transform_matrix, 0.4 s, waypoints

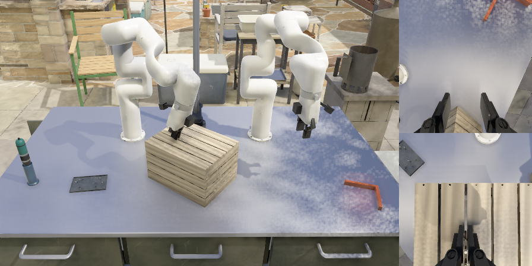R 379 -82 218, -18 -23 -96, -79 61 0, 6. L 401 431 249, 0 0 -100, 98 17 0, 50. Camera 1581 5 976, -85 1 -53, 1 100 0
right matrix: -0.581 -0.795 -0.176 0.379 -0.760 0.607 -0.232 -0.082 0.291 -0.001 -0.957 0.218; gripper: 0.006
left matrix: -0.173 0.985 0.001 0.401 0.985 0.173 -0.001 0.431 -0.001 0.001 -1.000 0.249; gripper: 0.050

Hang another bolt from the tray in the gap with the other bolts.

right matrix: -0.580 -0.795 -0.175 0.379 -0.761 0.606 -0.232 -0.081 0.291 -0.001 -0.957 0.218; gripper: 0.021
left matrix: -0.173 0.985 0.004 0.401 0.985 0.173 0.003 0.430 0.002 0.005 -1.000 0.250
